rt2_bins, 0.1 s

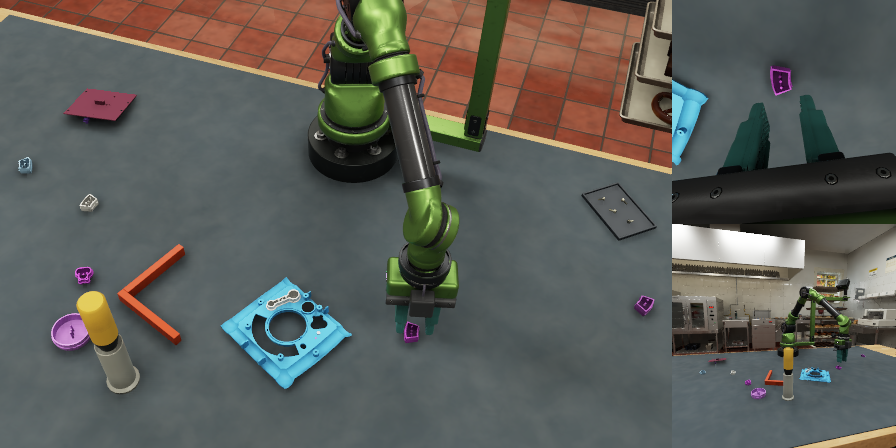R 371 228 63, 1 -1 -100, -30 96 -1, 32. Camera 990 333 993, -61 -23 -76, -35 94 0

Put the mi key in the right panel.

0 127 128 126 130 129 128 169
